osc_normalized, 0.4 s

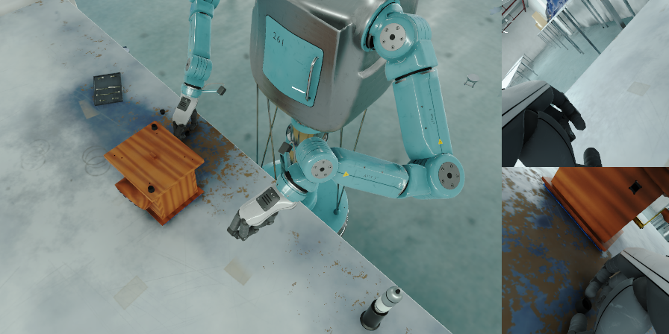R 343 -222 -3, 4 2 -100, 96 27 4, 14, tips 18 26 106, 18 68 108, 6 44 74. L 513 271 237, 16 -3 -99, -97 17 -16, 15, tips 17 -26 106, 18 -68 108, 6 -44 74. Base. Camera 802 579 1042, -40 -44 -80, -74 67 1

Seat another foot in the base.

[0.006, 0.004, -0.017, 0.000, 0.000, 0.000, 0.82, 0.000, 0.028, -0.008, 0.000, -0.033, -0.012, 0.000, 0.000, -0.020, 0.000, 0.000, 0.000, 0.000, 0.000, 0.000, 0.67, 0.000, 0.000, 0.000, 0.000, 0.000, 0.000, 0.000, 0.000, 0.000, 0.000, 0.000, 0.000]
